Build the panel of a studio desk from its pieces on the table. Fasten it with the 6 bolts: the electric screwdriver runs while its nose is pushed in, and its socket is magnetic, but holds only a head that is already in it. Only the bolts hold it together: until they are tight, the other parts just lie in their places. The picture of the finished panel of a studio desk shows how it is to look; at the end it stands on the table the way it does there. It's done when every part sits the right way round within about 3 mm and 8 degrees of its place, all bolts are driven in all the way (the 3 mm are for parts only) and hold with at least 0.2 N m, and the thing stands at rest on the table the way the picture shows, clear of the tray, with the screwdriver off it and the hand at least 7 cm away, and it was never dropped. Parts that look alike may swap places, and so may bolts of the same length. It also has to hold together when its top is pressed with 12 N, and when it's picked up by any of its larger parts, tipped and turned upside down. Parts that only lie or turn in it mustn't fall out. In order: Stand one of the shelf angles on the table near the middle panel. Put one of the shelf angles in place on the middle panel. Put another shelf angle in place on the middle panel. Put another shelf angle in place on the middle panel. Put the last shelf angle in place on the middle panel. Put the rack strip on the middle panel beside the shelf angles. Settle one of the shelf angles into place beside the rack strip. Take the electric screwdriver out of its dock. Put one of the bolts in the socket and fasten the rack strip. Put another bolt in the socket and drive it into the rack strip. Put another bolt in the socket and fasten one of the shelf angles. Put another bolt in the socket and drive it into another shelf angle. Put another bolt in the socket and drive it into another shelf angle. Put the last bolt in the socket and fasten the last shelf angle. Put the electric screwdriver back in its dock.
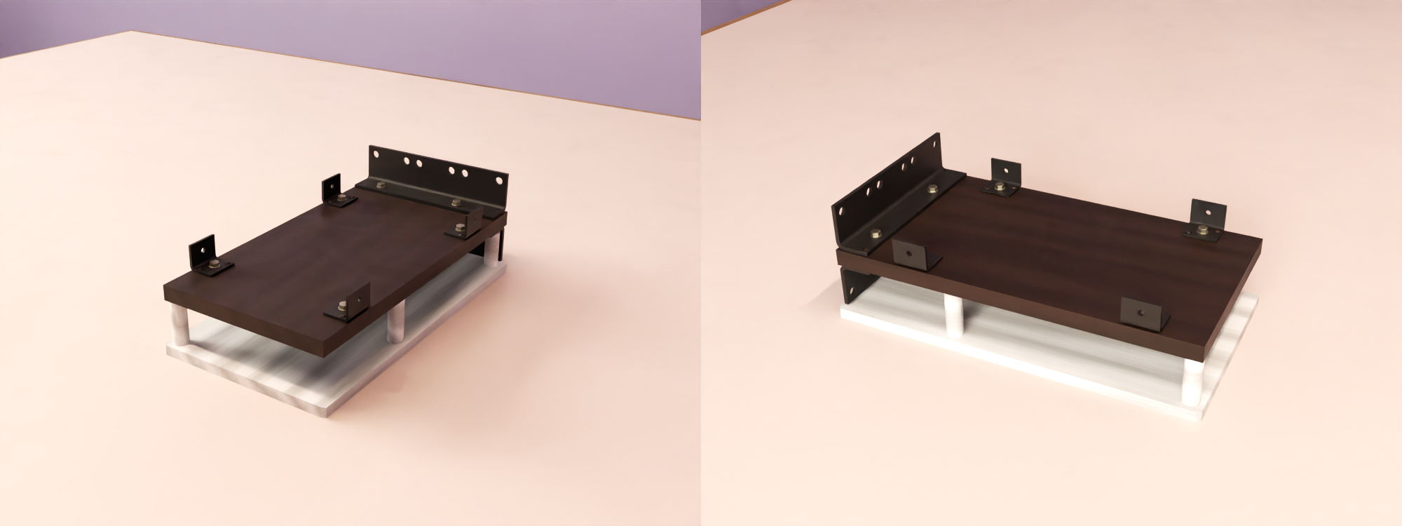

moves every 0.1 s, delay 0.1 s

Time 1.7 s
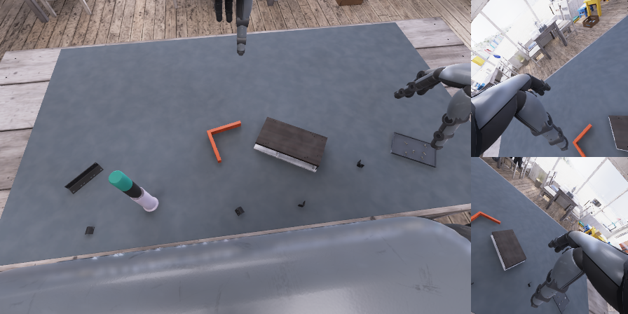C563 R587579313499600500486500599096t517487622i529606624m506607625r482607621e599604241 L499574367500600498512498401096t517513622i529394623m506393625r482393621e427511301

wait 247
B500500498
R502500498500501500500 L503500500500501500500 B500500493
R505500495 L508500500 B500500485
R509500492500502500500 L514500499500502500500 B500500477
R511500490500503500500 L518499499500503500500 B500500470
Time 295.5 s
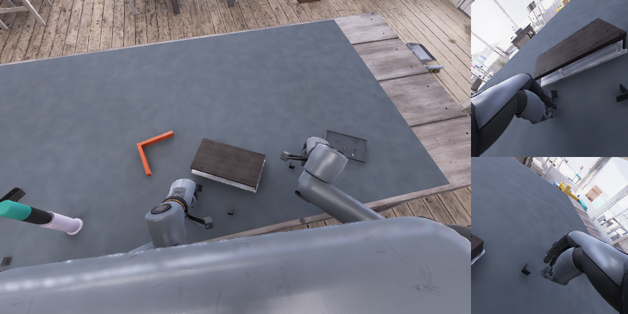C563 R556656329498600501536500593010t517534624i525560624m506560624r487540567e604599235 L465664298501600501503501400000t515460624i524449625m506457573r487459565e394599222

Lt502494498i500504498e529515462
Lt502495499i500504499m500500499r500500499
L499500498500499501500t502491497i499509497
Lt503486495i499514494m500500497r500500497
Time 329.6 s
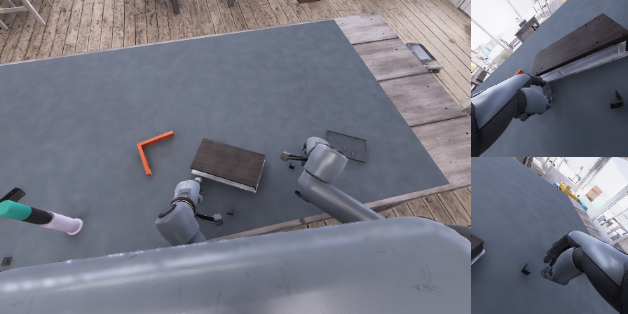C563 R556656329498600501536500593010t517534624i525560624m506560624r487540567e604599235 L467667297501600498512498401000t535423594i530390621m506460565r487462559e416608204

L500504500
L500504500
L499503500
hold
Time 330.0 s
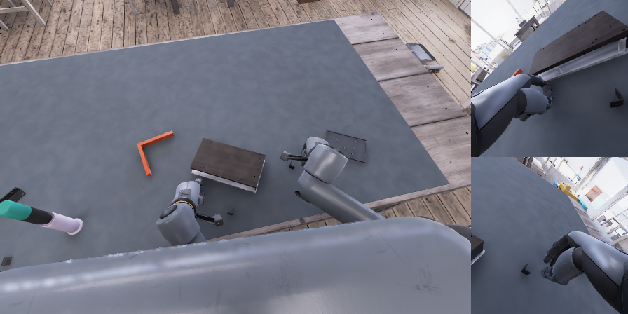C563 R556656329498600501536500593010t517534624i525560624m506560624r487540567e604599235 L468668297501600499512499401000t535423594i530390621m506460565r487462559e416608204

L500500500
hold
hold
hold
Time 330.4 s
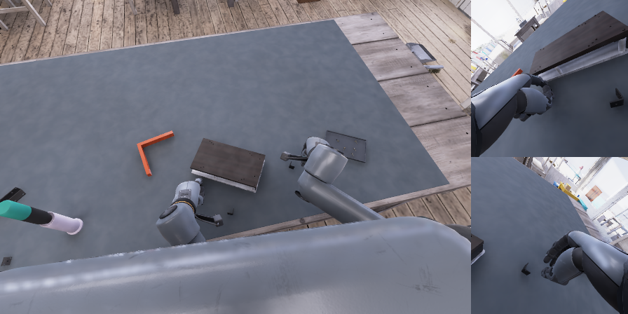C563 R556656329498600501536500593010t517534624i525560624m506560624r487540567e604599235 L468668297501600499512499401000t535423594i530390621m506460565r487462559e417608204

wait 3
L499500497
L499499495
L499499493i500501500
L499499493
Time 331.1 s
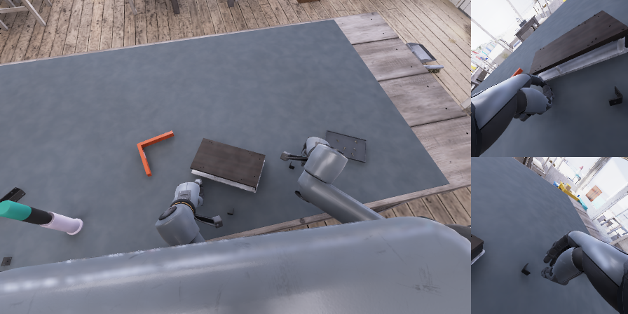C563 R556656329498600501536500593010t517534624i525560624m506560624r487540567e604599235 L467667296501600499512499401000t535423594i530390621m506460565r487462559e416607202

L499500492
L499500492
L499500493
L499500493
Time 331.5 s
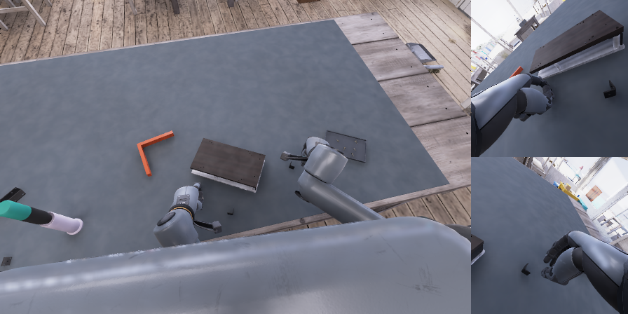C563 R556656329498600501536500593010t517534624i525560624m506560624r487540567e604599235 L467667293501600499512499401000t535423594i529390621m506460565r487462559e415605199

L499500493
L499500493
L499500493
L498500493
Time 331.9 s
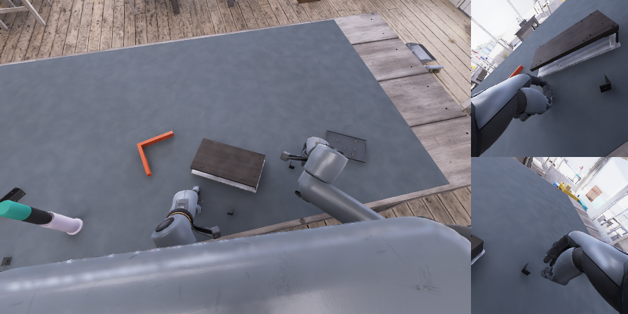C563 R556656329498600501536500593010t517534624i525560624m506560624r487540567e604599235 L466667289501600499512499401000t535423594i529390621m506460565r487462559e415604197

L499500495
hold
hold
hold
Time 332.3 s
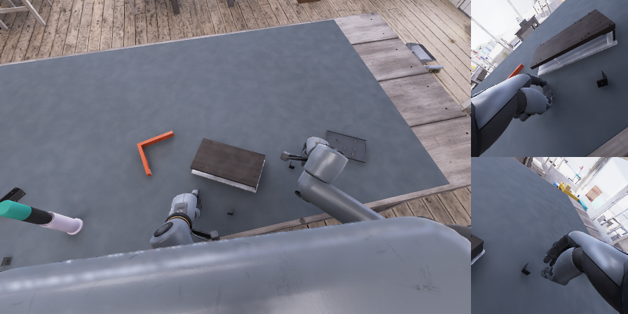C563 R556656329498600501536500593010t517534624i525560624m506560624r487540567e604599235 L466667288501600499512498401000t535423594i529390621m506460565r487462559e415603196

hold
L500497500
L500489501
L500483501
L500480501
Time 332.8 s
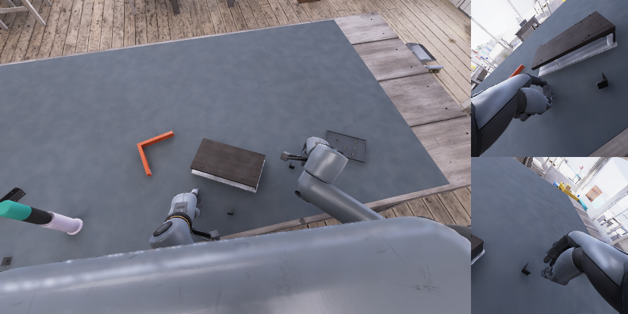C563 R556656329498600501536500593010t517534624i525560624m506560624r487540567e604599235 L466664288501600499512499401000t535423594i529390621m506460565r487462559e414602196

L500480501e496499501
L500481502
L499485502
hold
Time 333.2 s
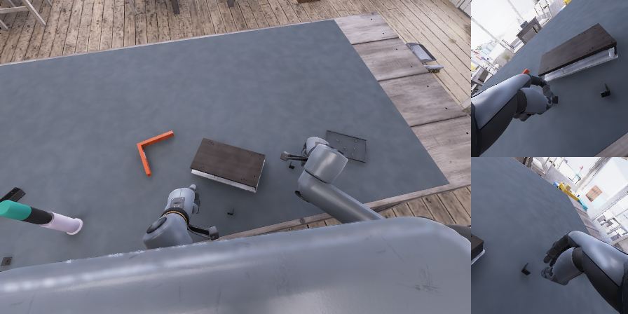C563 R556656329498600501536500593010t517534624i525560624m506560624r487540567e604599235 L466656289501600499512499401000t535423594i529390621m506460565r487462559e413602196

L500498500
hold
hold
hold
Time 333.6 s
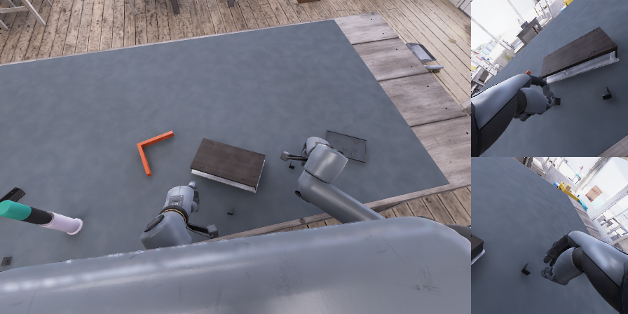C563 R556656329498600501536500593010t517534624i525560624m506560624r487540567e604599235 L466655289501600499512498401000t535423594i529390621m506460565r487462559e413602196

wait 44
Lt500501501
Lt499514514i500501501m500499501
Lt494541529i500502502m500498505r500500502
Lt489568529i500504503m500499506r500499505
Lt486570515m500498508r500498506
Lt487553499r500498505
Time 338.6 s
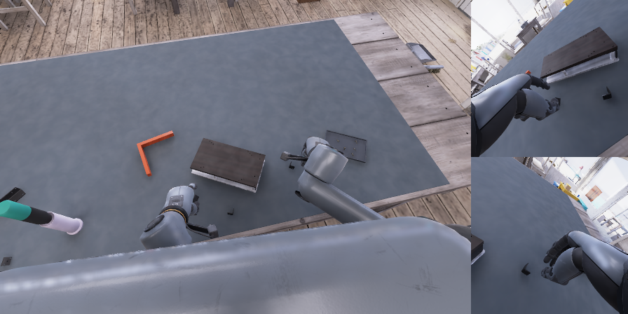C563 R556656329498600501536500593010t517534624i525560624m506560624r487540567e604599235 L466655289501600499512498401031t528473626i529392623m506459570r487462563e413602196

Lt491528495m500498504
hold
Lm500499501
Lt499500500i500501500
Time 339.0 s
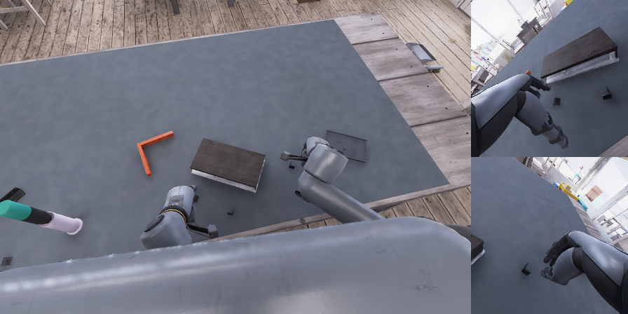C563 R556656329498600501536500593010t517534624i525560624m506560624r487540567e604599235 L466655289501600499512498401070t517512622i529394624m506457575r487460566e413602196

L496501503499501495500t500494501i499506501
L489502509499501488500t500489501i499511501
L484502513498501484500t500489501i498514501
L484502514498502482500t500487500i499513500
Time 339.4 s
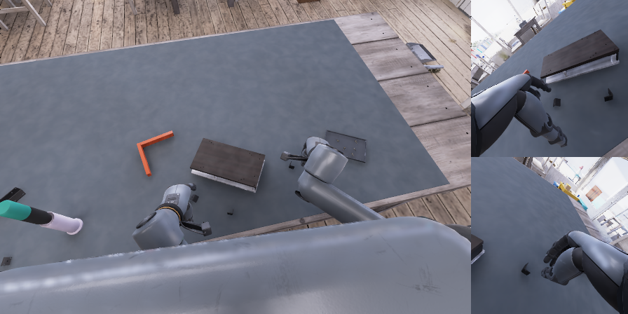C563 R556656329498600501536500593010t517534624i525560624m506560624r487540567e603599235 L463655291512599497510496401057t517504623i528404625m506456575r487460566e407599197

L485503514499502482500t500487500i499512500
L485504514499502482500t500487500i499512500
L484504513498502482500t500487500i499512500
L483503513498501482500t500498500i500501500
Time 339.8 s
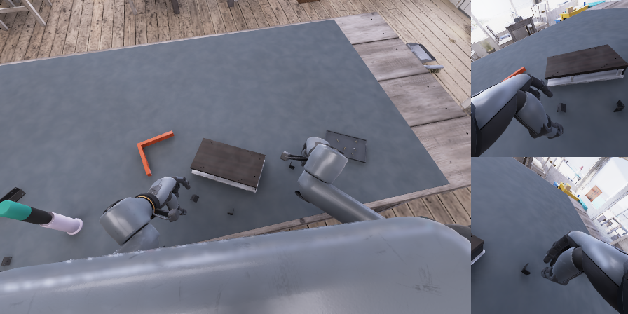C563 R556656329498600501536500593010t517534624i525560624m506560624r487540567e604599235 L457657297539592494505491401034t517489623i527420625m506456575r487460566e395592202

L485505511498501485500t500495500i500504500m500500499r500500499
L489509508499501489500t500490499i499509499m500500497r500500497
L493509505499500493500t501484498i499515497
L498504502500500497500t501484498i499515497m500500497r500500497
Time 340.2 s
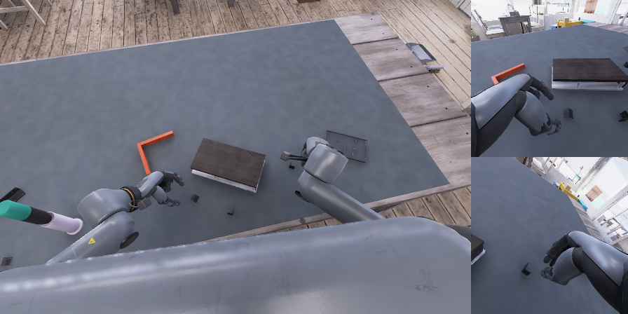C563 R556656329498600501536500593010t517534624i525560624m506560624r487540567e604599235 L452660302556582491501488401021t517479623i526428625m506456573r487460564e388586208

Lt501487497i499512497m500500497r500500497
L500500499t499508501i500492502m500500503r500500504
Lt499512502
hold
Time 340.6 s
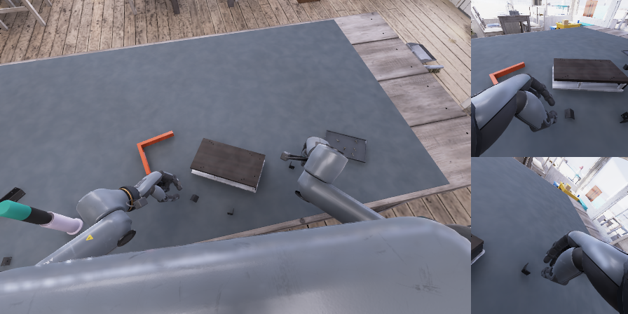C563 R556656329498600501536500593010t517534624i525560624m506560624r487540567e604599235 L452661302557581491501488401009t517472622i525435623m506456573r487460564e387586208

hold
hold
hold
hold
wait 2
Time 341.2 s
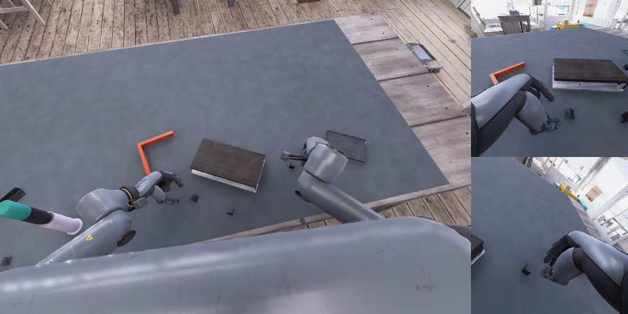C563 R556656329498600501536500593010t517534624i525560624m506560624r487540567e604599235 L452661302557581491501488401021t517480623i526428625m506456575r487460567e388586208

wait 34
L504501500500502500500
L514503499500508500500
L523505499500513500500
L524508498500514500500
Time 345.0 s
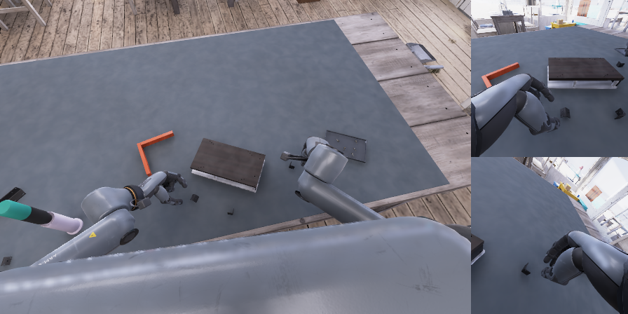C563 R556656329498600501536500593010t517534624i525560624m506560624r487540567e604599235 L456662302556582486493488401021t517480623i526428625m506456575r487460567e387586211

L520510497500512500500
L510512498500507500500
L502512499
L500507499
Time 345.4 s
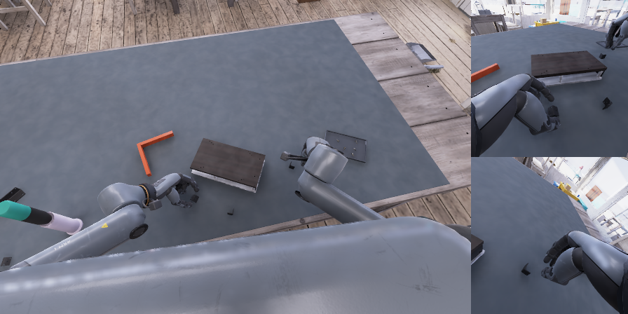C563 R556656329498600501536500593010t517534624i525560624m506560624r487540567e604599235 L462667301554582478479488403021t517480623i526428625m506456575r487460567e386588221

L500502500
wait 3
L500500500
L500501500
L500502499
hold
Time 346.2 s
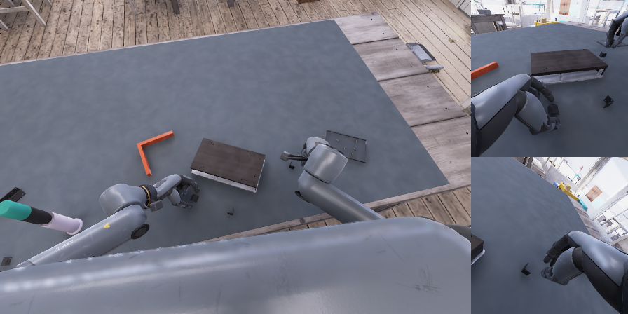C563 R556656329498600501536500593010t517534624i525560624m506560624r487540567e604599235 L462668301554582479479488403021t517480623i526428625m506456575r487460567e386589221

L500500500
hold
hold
Li500499501
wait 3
Lt500495500i500504500
L501501499t500496500i499505499m500500499r500500499
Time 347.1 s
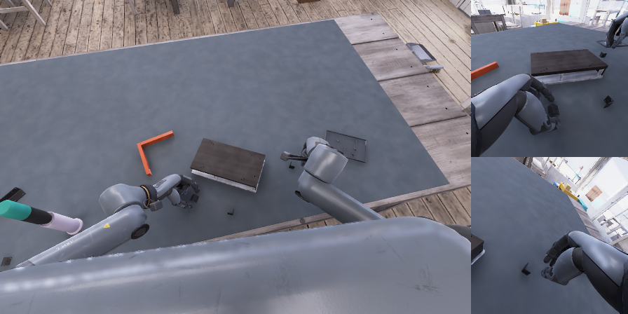C563 R556656329498600501536500593010t517534624i525560624m506560624r487540567e604599235 L462668301554582479479488403020t517479623i526429625m506456575r487460567e386589221

Lt500494499i499508498m500500497r500500497
Lt500494499i499508498
L500500500m500500497r500500497
Lm500500497r500500497
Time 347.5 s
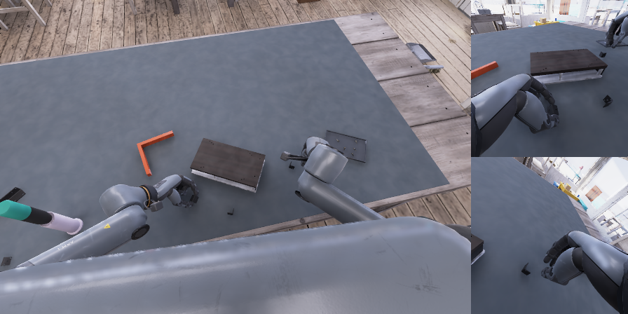C563 R556656329498600501536500593010t517534624i525560624m506560624r487540567e604599235 L462668301554582478479488403010t517473623i525438623m506456572r487460564e386589221

Lt500497500i500502500m500500497r500500497
L500501500t500498500i500501500m500500497r500500497
L500501500t500497500i500502500m500500497
Lt500495499i500504499m500500497r500499498
hold
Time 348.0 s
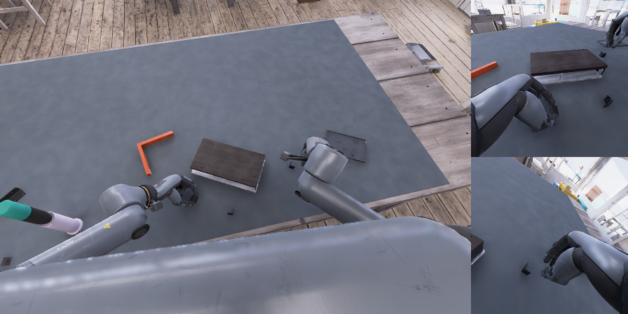C563 R556656329498600501536500593010t517534624i525560624m506560624r487540567e604599235 L462668301554581479479488403009t517472623i525438624m506456567r487460560e386589221

hold
Lm500499499r500499499
hold
Lr500499499
Le503503497
hold
L501498500502501504500
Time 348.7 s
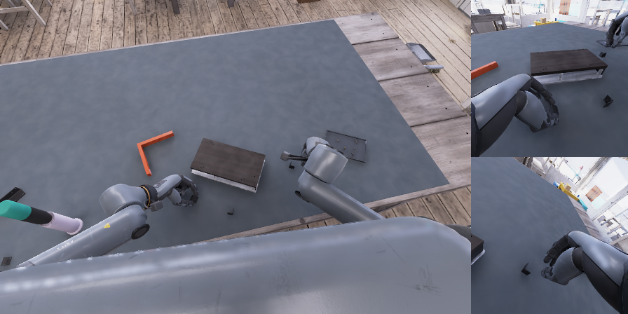C563 R556656329498600501536500593010t517534624i525560624m506560624r487540567e604599235 L462668301554581478479488403009t517472623i525438624m506455565r487458558e387589220

L502494499504501511500
L503492499506500515500
L503493498507499516500
L503495499507500517500
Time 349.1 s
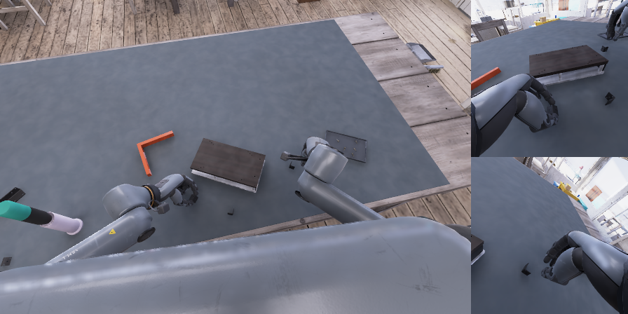C563 R556656329498600501536500593010t517534624i525560624m506560624r487540567e604599235 L463665300539591484480491402008t516472623i525438624m506455565r487458558e393594213

L503496499507500517500
L503498499507500516500
L503499499507500516500
L503499499507500517500
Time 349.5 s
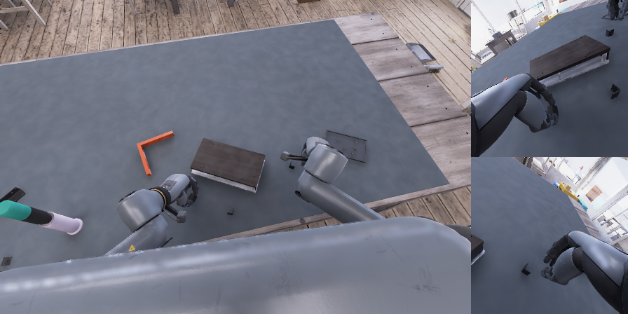C563 R556656329498600501536500593010t517534624i525560624m506560624r487540567e604599235 L463664300516599494482497402008t516472623i525438624m506455565r487458558e401600208

L504499499507500517500t502496499
L504500499507500517500
L503501499507500517500
L503500499507500516500
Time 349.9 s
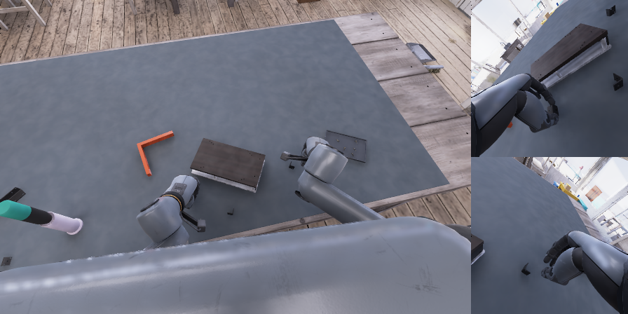C563 R556656329498600501536500593010t517534624i525560624m506560624r487540567e604599235 L464663300490599504482503402008t517471623i525438624m506455565r487458558e410605206

L503501498506500516500
L503502498506500517500
L503502499507501517500
L503502499507500516500t500496499e510507507
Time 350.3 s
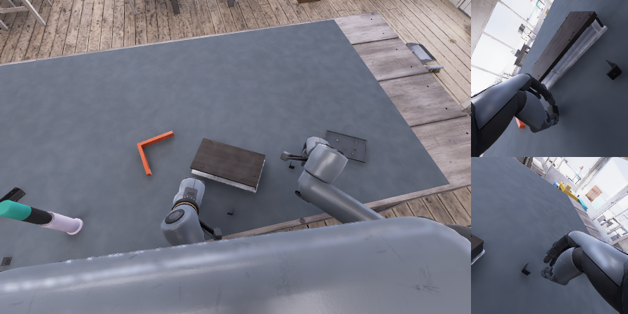C563 R556656329498600501536500593010t517534624i525560624m506560624r487540567e604599235 L465663300465593514481508402008t517472623i525438624m506455565r487458558e416609207

L503502499507500516500
L503502499507500517500
L503503498507500517500i500504499
L504504498506500515500
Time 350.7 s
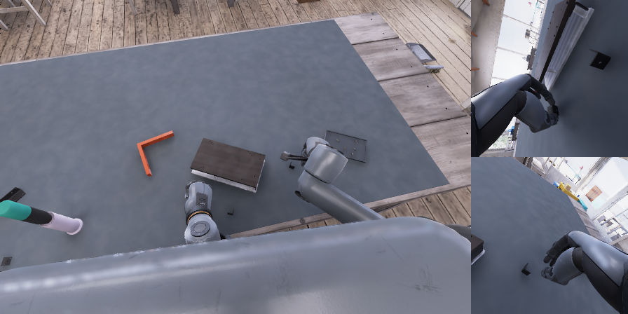C563 R556656329498600501536500593010t517534624i525560624m506560624r487540567e604599235 L466663299446581523478513403008t517471623i525438624m506455565r487458558e420611209

L504506498505500512500
L503505499503500508500t501496500
hold
hold
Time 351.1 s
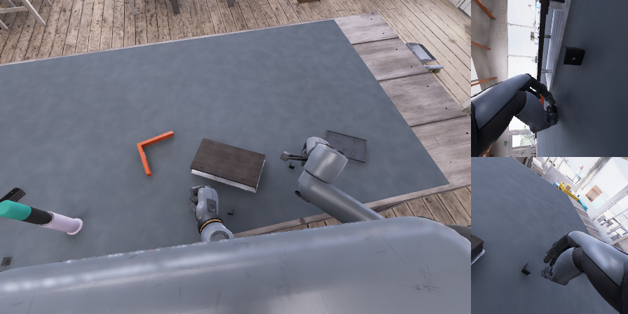C563 R556656329498600501536500593010t517534624i525560624m506560624r487540567e604599235 L467665299432567529476516404008t517472623i525438624m506455565r487458558e424613212

Lt501495499
Li499505499
Lt501497499i500503499
Lt500499500i500501500
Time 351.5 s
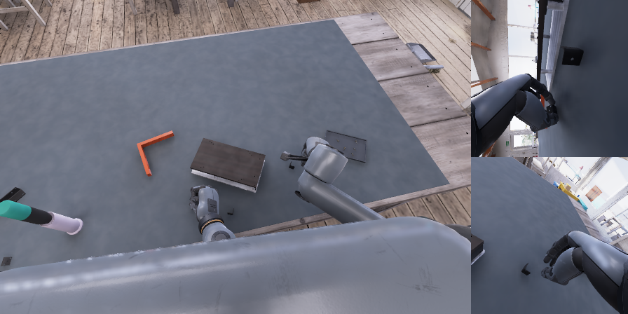C563 R556656329498600501536500593010t517534624i525560624m506560624r487540567e604599235 L467665299432568529476516404008t517472623i525438624m506455565r487458558e424613212

Lt500501500i500499500
Lt500502500i500498500
Lt500502500i500498500
Lt500503500i500497500
Lt500506500i500494500m500501503r500501502
